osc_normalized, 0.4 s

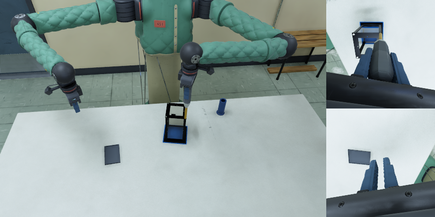R 682 -477 272, 0 0 -100, -90 -43 1, 12. L 715 34 352, 1 0 -100, 91 -41 1, 32. Base. Camera 1534 -140 1114, -69 5 -72, 8 100 -1

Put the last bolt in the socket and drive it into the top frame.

[0.000, 0.000, 0.000, 0.000, 0.000, 0.000, 0.78, 0.005, -0.003, 0.039, 0.000, 0.000, 0.000, 0.68, 0.000, 0.000, 0.000]
